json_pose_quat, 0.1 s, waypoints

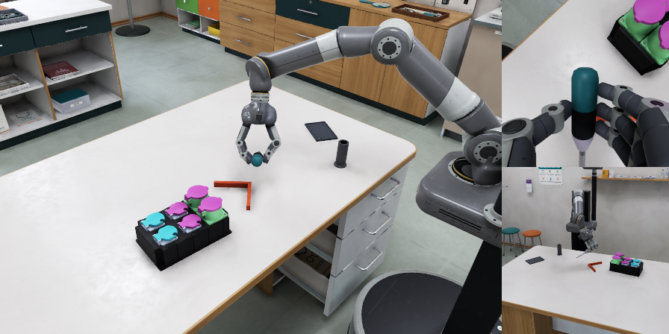R 626 325 156, -24 33 -91, 79 61 1, 30, tips 0 -29 176, 30 23 178, 0 24 178, -30 24 178. Base. Camera -129 1197 915, 55 -61 -57, -74 -67 1
{"arm": {"position": [0.626, 0.325, 0.156], "rotation": [0.185, -0.433, -0.877, -0.095], "gripper": 0.030, "thumb": [0.000, -0.029, 0.176], "index": [0.030, 0.023, 0.178], "middle": [0.000, 0.024, 0.178], "ring": [-0.030, 0.024, 0.178]}, "base": [0.000, 0.000, 0.000]}

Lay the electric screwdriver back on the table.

{"arm": {"position": [0.599, 0.220, 0.076], "rotation": [0.050, -0.321, -0.946, -0.016], "gripper": 0.015, "thumb": [0.000, -0.004, 0.167], "index": [0.030, 0.009, 0.173], "middle": [0.000, 0.013, 0.174], "ring": [-0.030, 0.011, 0.173]}}
